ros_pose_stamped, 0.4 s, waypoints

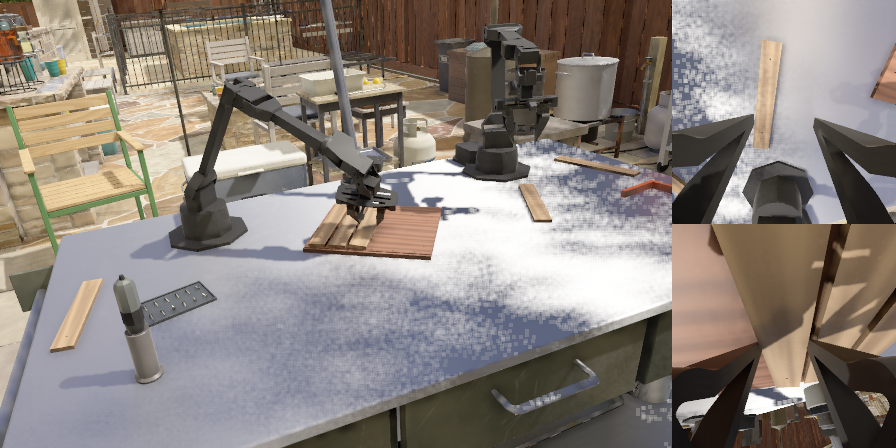R 269 -80 32, -45 23 -86, -59 -80 10, 41. L 325 347 191, 8 -3 -100, -42 -91 0, 54. Camera 1384 -551 574, -86 29 -41, 35 93 -8
right_pose: {position: {x: 0.2688, y: -0.0801, z: 0.0318}, orientation: {x: -0.912, y: 0.314, z: 0.261, w: 0.036}}
right_gripper: {position: 0.0411}
left_pose: {position: {x: 0.3254, y: 0.3470, z: 0.1911}, orientation: {x: 0.976, y: -0.215, z: 0.043, w: 0.008}}
left_gripper: {position: 0.0542}

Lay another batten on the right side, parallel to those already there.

right_pose: {position: {x: 0.2685, y: -0.0801, z: 0.0315}, orientation: {x: -0.912, y: 0.314, z: 0.262, w: 0.036}}
right_gripper: {position: 0.0561}
left_pose: {position: {x: 0.3256, y: 0.3471, z: 0.1908}, orientation: {x: 0.976, y: -0.214, z: 0.043, w: 0.009}}
